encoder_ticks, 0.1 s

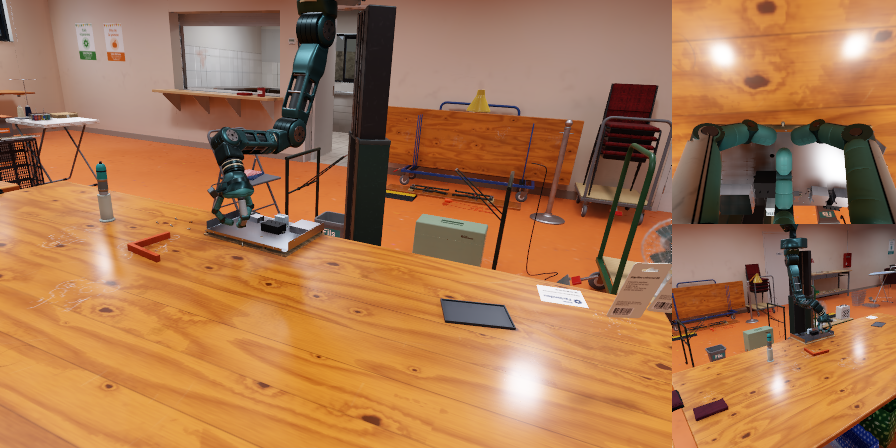R joints -46 15 81 37 -82 110, 318 342 71, 0 0 -100, 43 -90 0, 19, tips 0 -18 136, 15 9 136, -15 9 136. Torso joints 753. Base. Camera 194 1501 494, -13 -93 -34, -99 12 5
1525,2221,2972,2475,1114,3301,19,0,-18,136,15,9,136,-15,9,136,753,0,0,2048

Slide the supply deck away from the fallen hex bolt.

1521,2242,2943,2452,1174,3370,46,0,-33,139,29,16,139,-29,17,139,753,0,0,2048
